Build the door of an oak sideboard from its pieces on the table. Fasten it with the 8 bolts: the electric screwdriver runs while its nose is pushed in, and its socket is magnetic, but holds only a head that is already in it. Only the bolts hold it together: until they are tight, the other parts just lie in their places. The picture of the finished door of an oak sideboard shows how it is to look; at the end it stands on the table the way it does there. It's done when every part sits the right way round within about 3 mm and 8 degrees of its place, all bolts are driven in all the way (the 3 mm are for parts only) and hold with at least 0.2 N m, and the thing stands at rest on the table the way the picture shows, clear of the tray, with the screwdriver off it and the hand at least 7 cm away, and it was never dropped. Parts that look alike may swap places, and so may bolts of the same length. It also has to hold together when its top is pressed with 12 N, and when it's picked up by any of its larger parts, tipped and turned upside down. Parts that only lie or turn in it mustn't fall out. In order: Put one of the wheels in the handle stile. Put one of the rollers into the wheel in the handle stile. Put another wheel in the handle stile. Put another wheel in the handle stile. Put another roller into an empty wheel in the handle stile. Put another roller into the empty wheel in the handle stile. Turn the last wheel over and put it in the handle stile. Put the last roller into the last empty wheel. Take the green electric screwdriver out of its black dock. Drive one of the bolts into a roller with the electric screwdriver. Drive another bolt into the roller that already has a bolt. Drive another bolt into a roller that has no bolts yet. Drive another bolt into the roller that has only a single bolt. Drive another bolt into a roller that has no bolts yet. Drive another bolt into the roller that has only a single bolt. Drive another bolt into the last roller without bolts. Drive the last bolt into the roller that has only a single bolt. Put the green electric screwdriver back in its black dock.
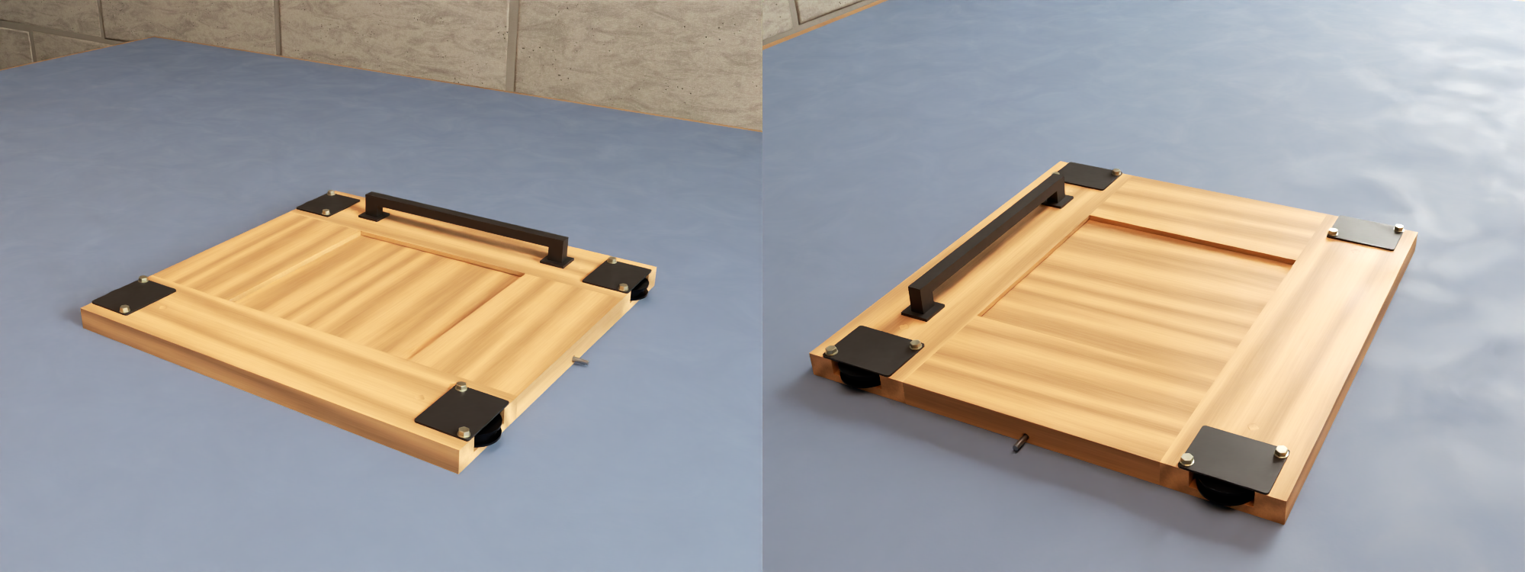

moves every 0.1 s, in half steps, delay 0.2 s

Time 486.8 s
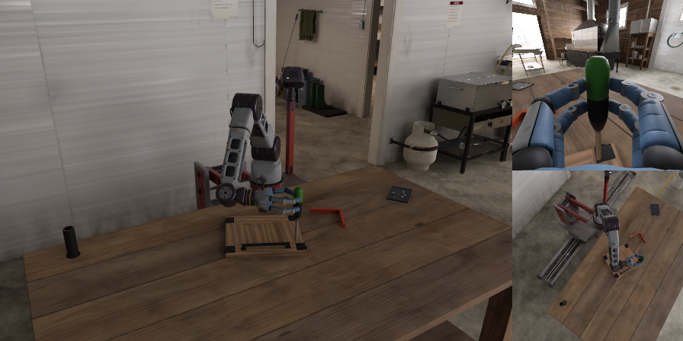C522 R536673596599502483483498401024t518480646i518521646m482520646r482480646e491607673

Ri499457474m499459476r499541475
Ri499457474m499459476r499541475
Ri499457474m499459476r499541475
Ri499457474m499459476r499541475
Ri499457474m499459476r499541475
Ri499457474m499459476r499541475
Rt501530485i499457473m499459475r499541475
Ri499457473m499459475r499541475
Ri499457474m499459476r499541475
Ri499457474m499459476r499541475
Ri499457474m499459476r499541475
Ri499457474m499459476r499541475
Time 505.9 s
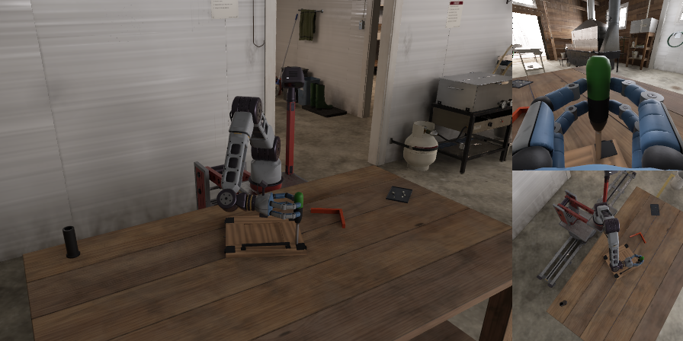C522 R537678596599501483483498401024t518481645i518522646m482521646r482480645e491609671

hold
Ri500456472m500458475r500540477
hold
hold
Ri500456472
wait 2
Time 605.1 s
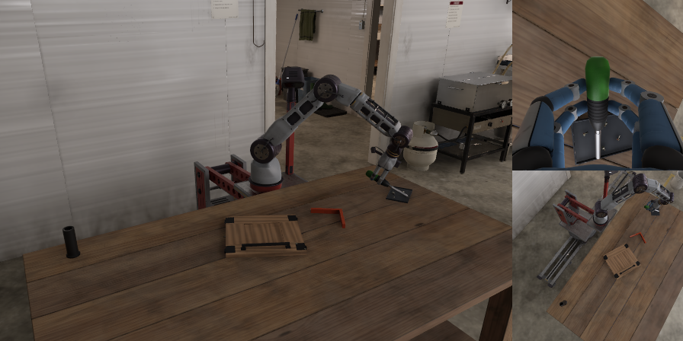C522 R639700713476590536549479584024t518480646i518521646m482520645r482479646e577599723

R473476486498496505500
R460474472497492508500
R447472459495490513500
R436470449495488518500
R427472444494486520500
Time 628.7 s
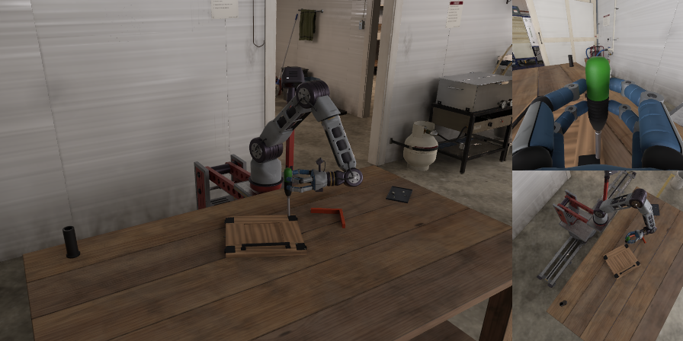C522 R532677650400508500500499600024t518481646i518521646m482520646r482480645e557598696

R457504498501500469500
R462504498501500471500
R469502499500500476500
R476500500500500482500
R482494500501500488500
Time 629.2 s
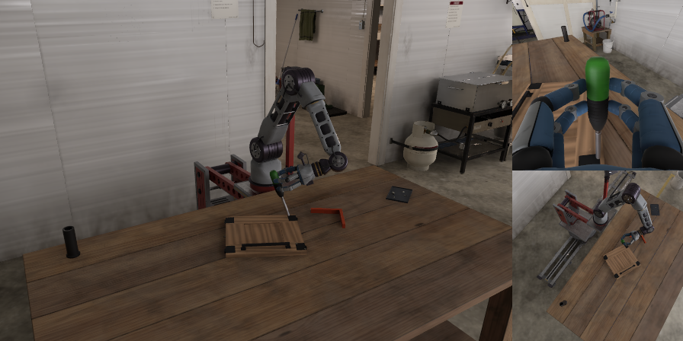C522 R521679650407537500499499600024t518480646i518521646m482520646r482480645e542587704

R484486499499500494500
R486480498
R488478499
R491484500
hold
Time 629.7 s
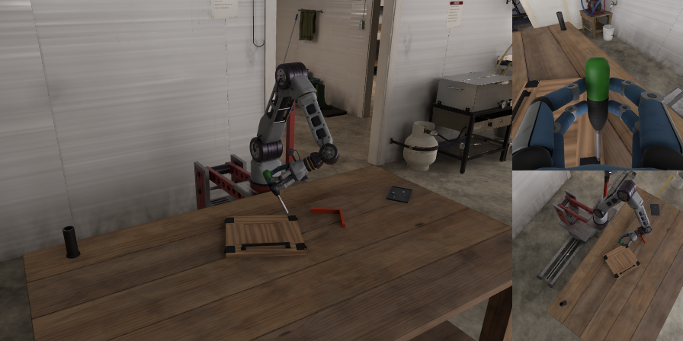C522 R516677650411546500499499600024t518480646i518521646m482520646r482480646e536582709

hold
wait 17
Rt501529486
hold
hold
Rt500530485
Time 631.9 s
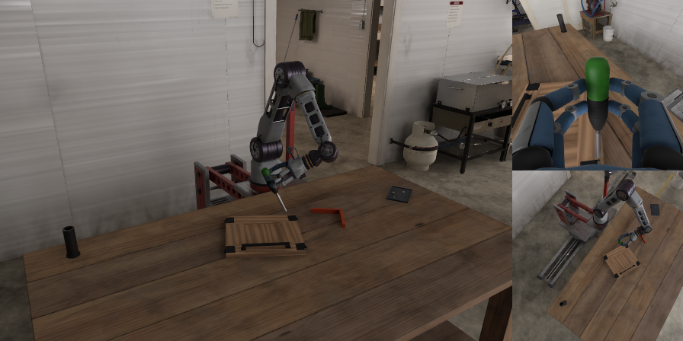C522 R515675650411546500499499600024t518480646i518521646m482520646r482480646e535582710

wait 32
Rm500459475
hold
hold
hold
hold
hold
hold
hold
hold
Ri500457473
hold
hold
hold
hold
hold
hold
hold
hold
hold
hold
hold
hold
hold
hold
R505496502501500497500
R516492506
R531488514498498496500
R549490523499498494500
R566494531498498492500
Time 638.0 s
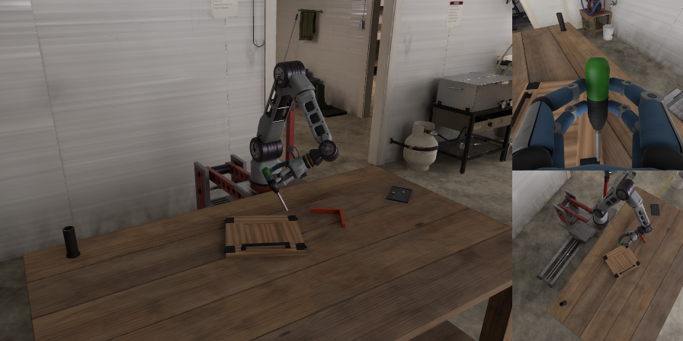C522 R515674650412547500499499600024t518480646i518521646m482520646r482479646e535581711

R577500536498498492500
R584502542498498492500
R589504542499498489500
R590506544499498489500r500540477
R589506542497498490500
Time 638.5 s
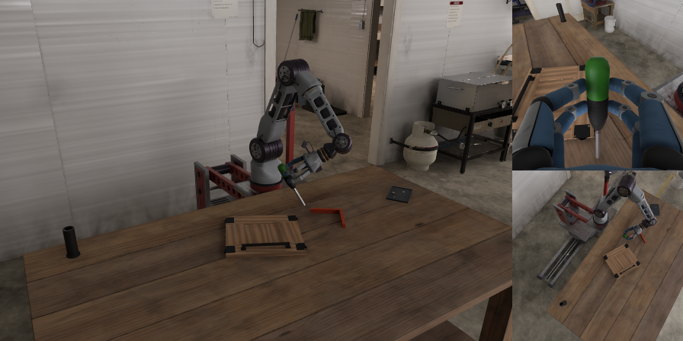C522 R532673657415552497497501600024t518480646i518521646m482520646r482479646e540580716

R588506540497498490500
R587506543499498489500
R586506545499498489500
R588506545499498489500
R589506542499498489500
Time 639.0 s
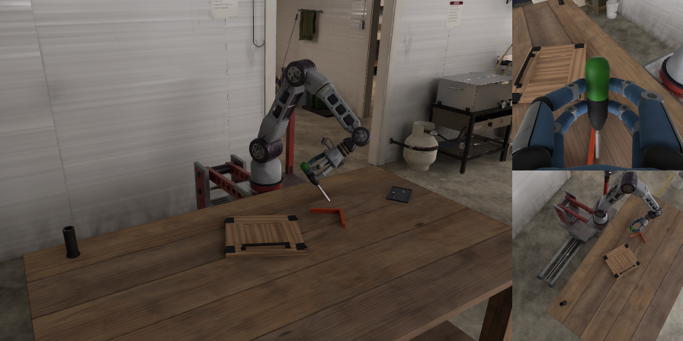C522 R559675669420560493494504600024t518480646i518521646m482520646r482479646e548582721

R590508539498500487500
R590510539498500487500
R590512539497498490500
R590514539497498490500
R590514539499498489500
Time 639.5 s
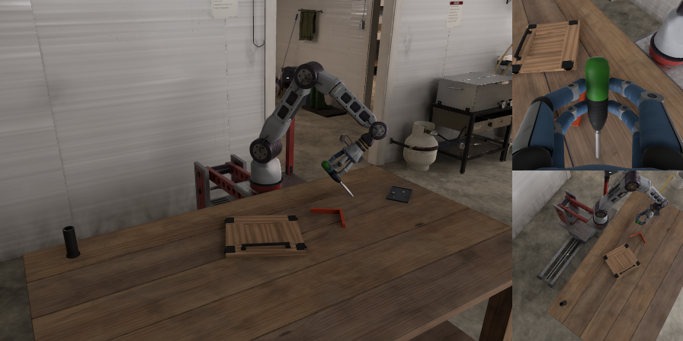C522 R583678681427568491493506600024t518480646i518521646m482520646r482479646e558585725

R590514539499498489500
R592516540499498489500
R592516540499498489500
R592516540499498489500
R588516540497498490500
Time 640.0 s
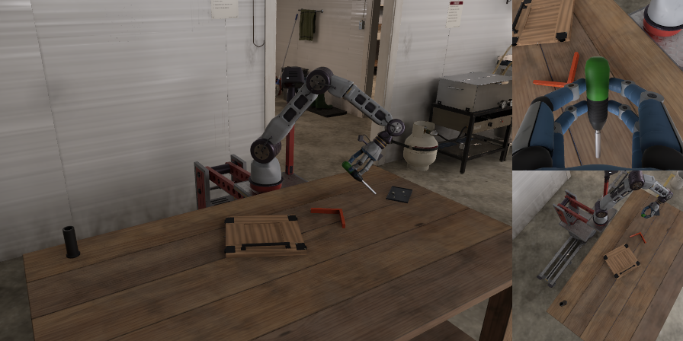C522 R608682691433573488491509599024t518480646i518521646m482520646r482479646e571592728

R580518537497500490500
R570518531497500490500
R558520523
R544522517500498496500
R528522507
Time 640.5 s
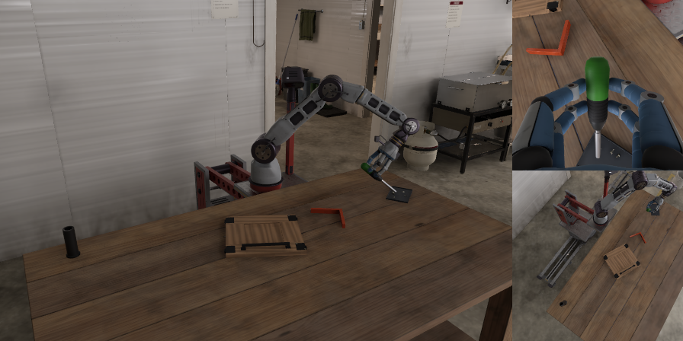C522 R629686700439578486491511599024t518480646i518521646m482520646r482479646e583601732

R515516504501500497500
hold
hold
hold
hold
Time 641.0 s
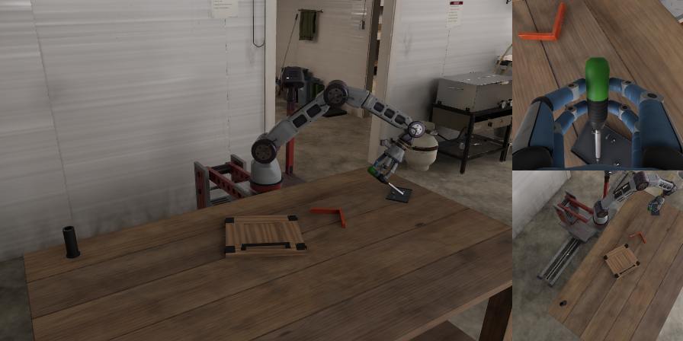C522 R638692703442580485491511599024t518480646i518521646m482520646r482479646e588606732

hold
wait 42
R506502508499508498500
R511504519499516498500
R512506516501514497500
R512504506
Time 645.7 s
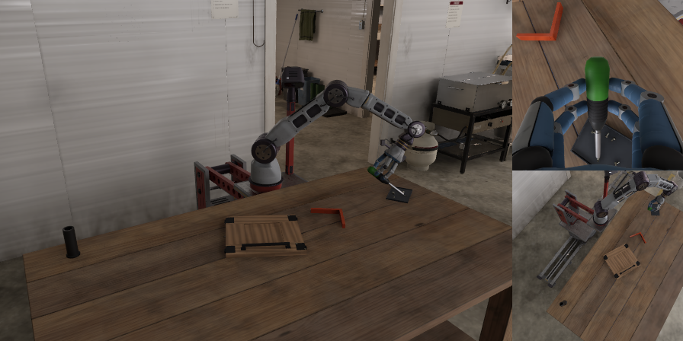C522 R638692704442580487493512599024t518480646i518521646m482520646r482479646e589607732

R509502500500502500500
R506502499
R504502500
R502502499
R503502492500490500500
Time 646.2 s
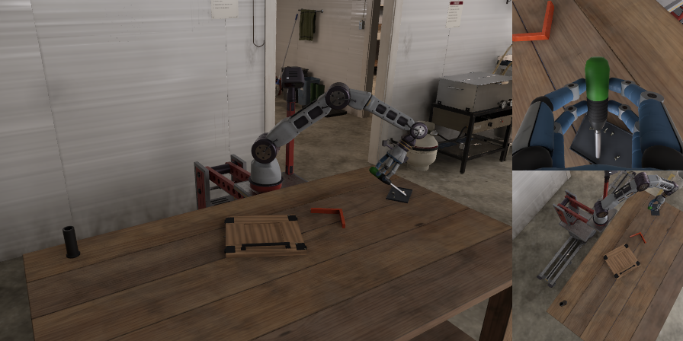C522 R641694706441580490500512599024t518480646i518521646m482520646r482479646e591609732

R504502480500478500500i500457474r500541477
R505500473500474500500
R505498473500472500500
R506498475500472500500
R508498476499472498500
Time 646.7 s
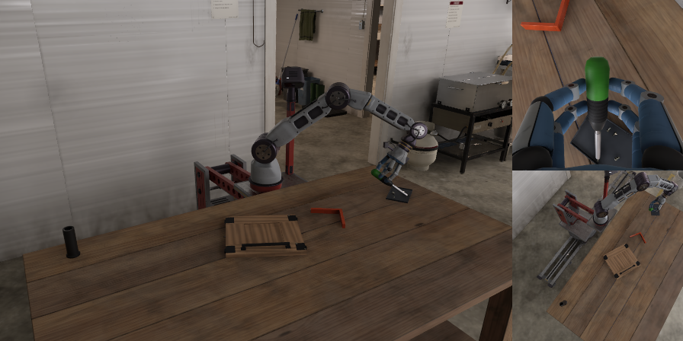C522 R642694701444581482485511598024t518480646i518521646m482520645r482479646e591609732

R510498475499472498500
R512498479500472500500
R515500490500480500500
R516498506498490501500
R516498515
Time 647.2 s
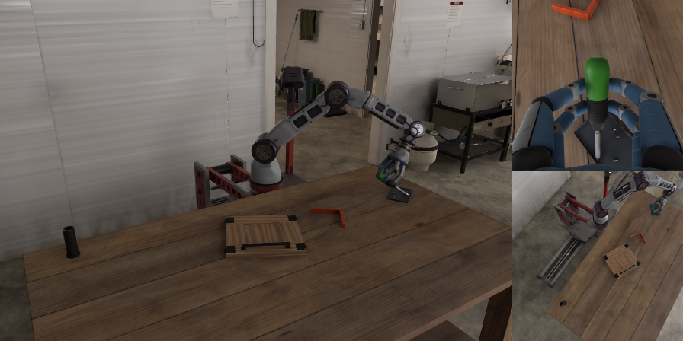C522 R644694695450581468460511591024t518480646i518521646m482520646r482479646e590608733

R514500520500498500500
R513500523m500459476
R512498525
R511500523
R511500523
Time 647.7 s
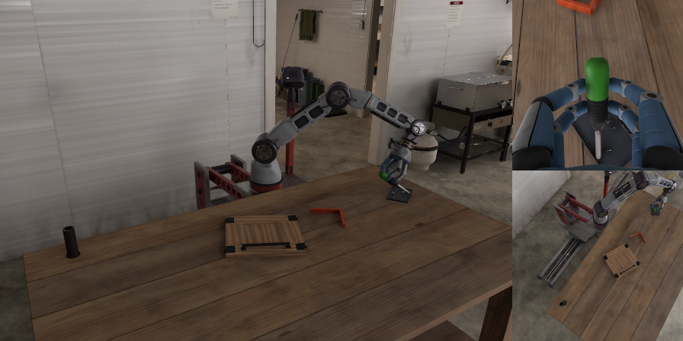C522 R648694699451581466457511590024t518480646i518521646m482520646r482479646e592609736

R511500523
R510500522
R508500516
R506500513
R504500509
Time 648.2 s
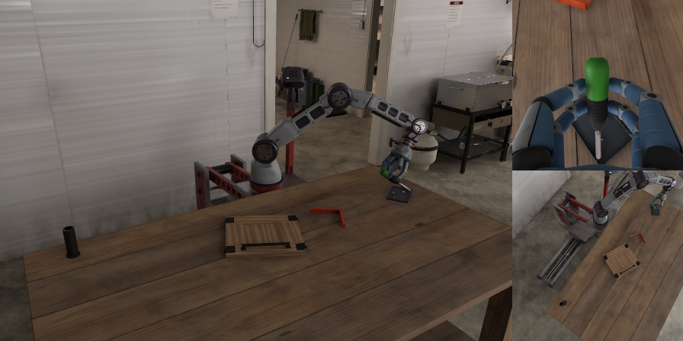C522 R651694705451581466457511590024t518480646i518521646m482520646r482480646e593611738

hold
hold
hold
hold
hold
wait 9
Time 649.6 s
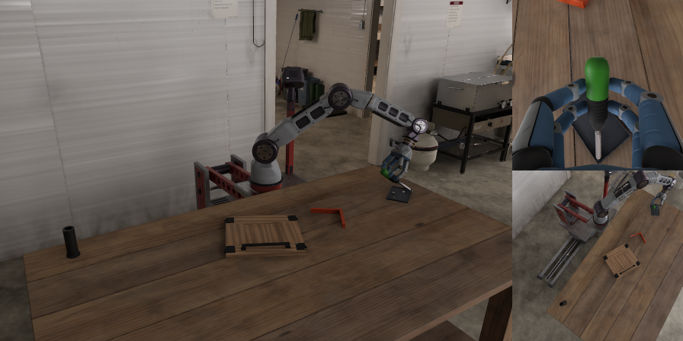C522 R652694707451581467457511590024t518480646i518521646m482520646r482479646e594611739

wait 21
R500500500501500497500
R497504499502500495500
R492510497504502489500
R489516496506502484500
R488518494505500482500
R488520494505500482500
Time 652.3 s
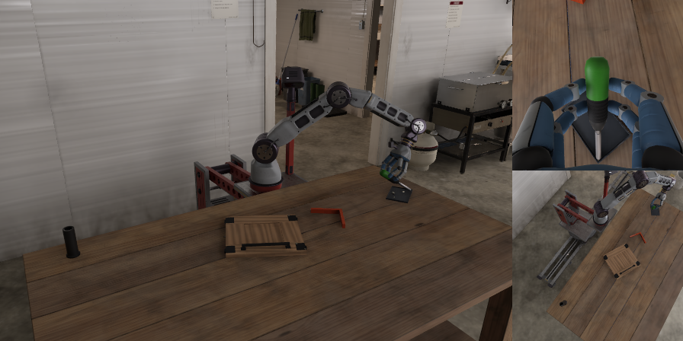C522 R651696706455583468458512590024t518480646i518520646m482520646r482480646e592609739

R489518496507502481500
R492514497506502484500
hold
R503498501
hold
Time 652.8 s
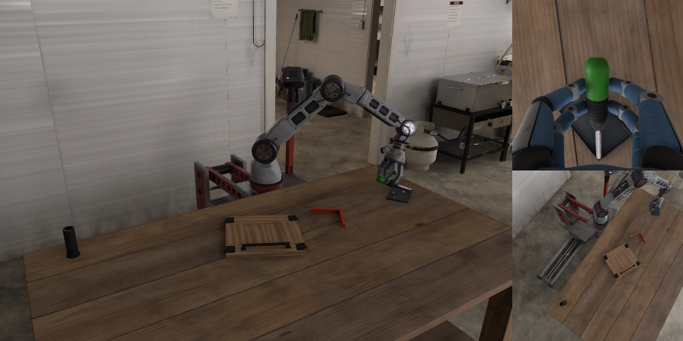C522 R648701705469591473460513591024t518480646i518520646m482520646r482480646e584601737

hold
hold
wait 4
Rr501541476
hold
hold
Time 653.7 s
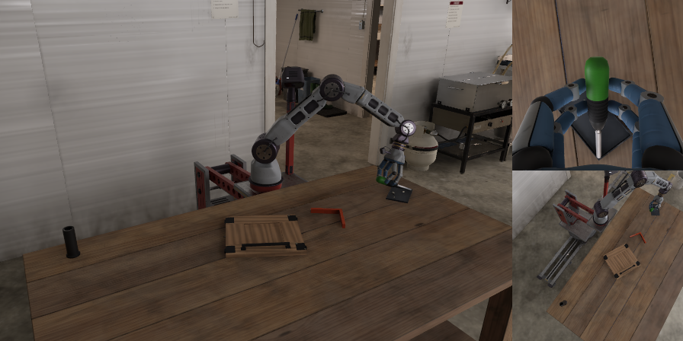C522 R648701705469591473460513591024t518480646i518520646m482520646r482480646e584601737

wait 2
Rm501459476
Rm501459476
Rm501459476
Rm501459476
Ri501457474m501459476
Ri501457474m501459476
Ri501457474m501459476
Ri501457474m501459476
Ri501457474m501459476
Ri501457474m501459476
Ri501457474m501459476
Ri501457474m501459476
Ri501457474m501459476
Ri501457474m501459476
Ri501457474m501459476
Ri501457474m501459476r501541476
Ri501457474m501459476r501541476
Ri501457474m501459476r501541476
Ri501457474m501459476r501541476
Ri501457474m501459476r501541476
Ri501457474m501459476r501541476
Ri501457474m501459476r501541476
Ri501457474m501459476r501541476
Ri501457474m501459476r501541476
Ri501457474m501459476r501541476
Ri501457474m501459476r501541476
Ri501457474m501459476r501541476
Ri501457474m501459476r501541476
Ri501457474m501459476r501541476
Ri501457474m501459476r501541476
Ri501457474m501459476r501541476
Ri501457474m501459476r501541476
Ri501457474m501459476r501541476
Ri501457474m501459476r501541476
Ri501457474m501459476r501541476
Ri501457474m501459476r501541476
Ri501457474m501459476r501541476
Ri501457474m501459476r501541476
Ri501457474m501459476r501541476
Ri501458474m501459476r501541476
Ri501458474m501459476r501541476
Ri501457474m501459476r501541476
Ri501458474m501459476r501541476
Ri501458474m501459476r501541476
Ri501458474m501459476r501541476
Rm501459476r501541476
Rm501459476r501541476
Ri501458475m501459476r501541476
Ri501458475m501459476r501541476
Rm501459476r501541476
Rm501459476r501541476
Rm501459476r501541476
Rm501459476r501541476
Rm501459476r501541476
Rm501459476r501541476
Ri501458475m501459476r501541476
Ri501458475m501459476r501541476
Ri501458475m501459476r501541476
Ri501458475m501459476r501541476
Ri501458475m501459476r501541476
Ri501458475m501459476r501541476
Ri501458475m501459476r501541476
Ri501458475m501459476r501541476
Ri501458475m501459476r501541476
Ri501458475m501459476r501541476
Ri501458475m501459476r501541476
Ri501458475m501459476r501541476
Ri501458475m501459476r501541476
Ri501458475m501459476r501541476
Ri501458475m501459476r501541476
Ri501458475m501459476r501541476
Ri501458475m501459476r501541476
Ri501458475m501459476r501541476
Ri501458475m501459476r501541476
Ri501458475m501459476r501541476
Ri501458475m501459476r501541476
Ri501458475m501459476r501541476
Ri501458475m501459476r501541476
R501498502i501458475m501459476r501541476
R498494501i501458475m501459476r501541476
R497490499i501458475m501459476r501541476
R494484496i501458475m501460476r501541476
R488480494i501458475m501460476r501541476
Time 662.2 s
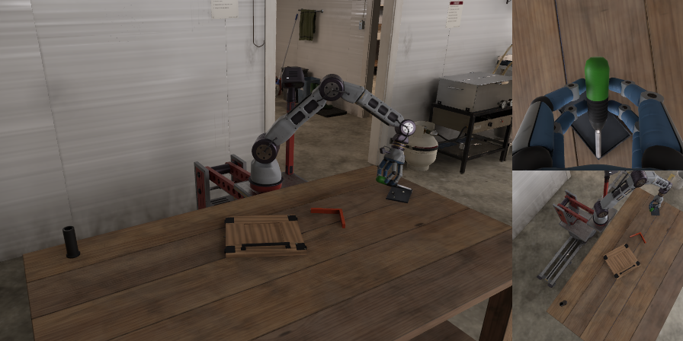C522 R648700706470591473460513591024t518480646i518520646m482520646r482480646e584601737

R480476492i501458475m501460476r501541476
R473474486500502504500i501458475m501460476r501541476
R460472477498502510500i501458475m501460476r501541476
R446472470495502513500i501458475m501460476r501541476
R435468467495504518500i501458475m501460476r501541476
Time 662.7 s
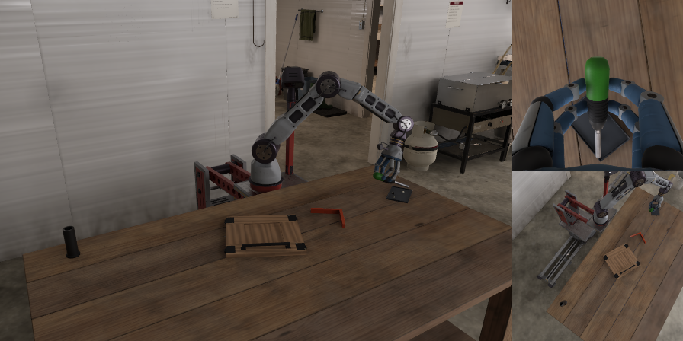C522 R643695703467591473461513591024t518480646i518521646m482520646r482479646e580597737

R432468459494504520500i501458475m501460476r501541476
R429468458494504520500t500531484i501458475m501460476r501541476
R429468458493504523500i501458475m501460476r501541476
R429468458493506523500i501458475m501460476r501541476
R430472460495506522500i501458475m501460476r501541476
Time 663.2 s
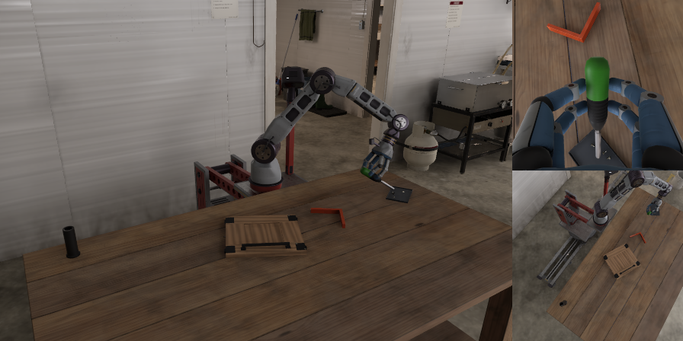C522 R624686693452582470462511592024t518480646i518521646m482520646r482479646e573593734

R430472460494504520500i501458475m501460476r501541476
R433474461494504520500i501458475m501460476r501541476
R435476460495506522500i501458475m501460476r501541476
R435478460495506522500i501458475m501460476r501541476
R435478460495504522500i501458475m501460476r501541476
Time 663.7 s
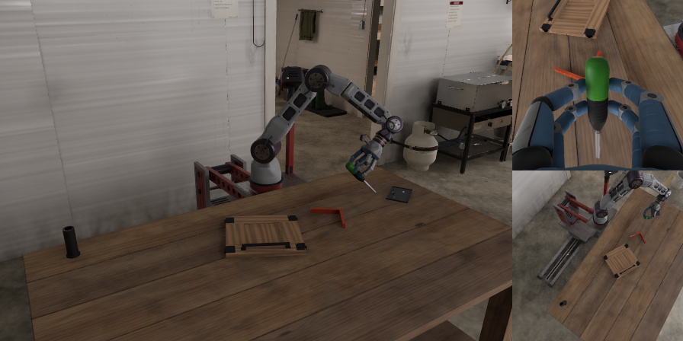C522 R605679682435569469464507593024t518480646i518521646m482520646r482480646e568589730

R435478460495504522500i501458475m501460476r501541476
R438482459495506522500i501458475m501460476r501541476
R438484459495506522500i501458475m501460476r501541476
R438488459495506522500i501458475m501460476r501541476
R438488459495506522500i501458475m501460476r501541476
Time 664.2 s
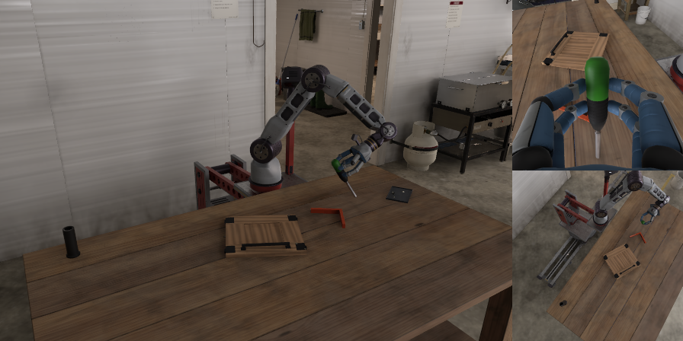C522 R587673671421553471468504595024t518480646i518521646m482520646r482480646e564589725

R441490455497506521500i501458475m501460476r501541476
R442490457497506521500i501458475m501460476r501541476
R440492458495506522500i501458475m501460476r501541476
R437494457495504522500i501458475m501460476r501541476
R439496456497504521500i501458475m501460476r501541476
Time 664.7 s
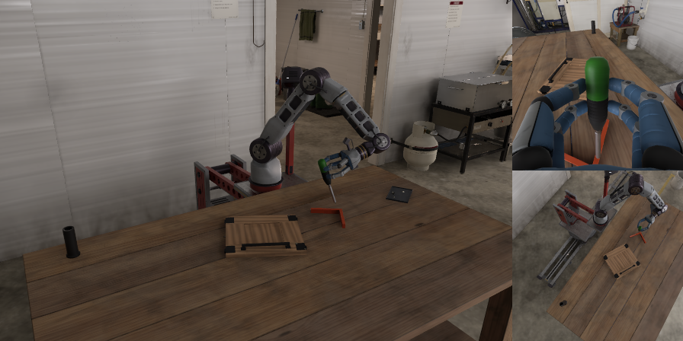C522 R569670660410535474473501596024t518480646i518521646m482520646r482480646e563590718

R441496455497506521500i501458475m501460476r501541476
R441498455497506521500i501458475m501460476r501541476
R442502457497506521500i501458475m501460476r501541476
R449506462496506520500i501458475m501460476r501541476
R456510468497504517500i501458475m501460476r501541476
